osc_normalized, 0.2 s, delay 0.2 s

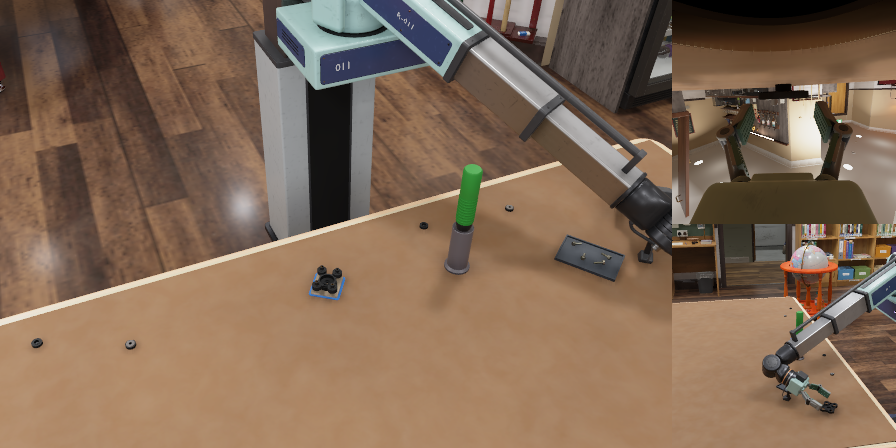R 562 426 36, -73 55 -41, -60 -80 1, 76. Base. Camera 1267 -573 879, -69 30 -66, 40 92 0

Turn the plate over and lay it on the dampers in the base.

[-0.005, 0.004, -0.025, 0.000, 0.000, 0.000, -0.58, 0.000, 0.000, 0.000]
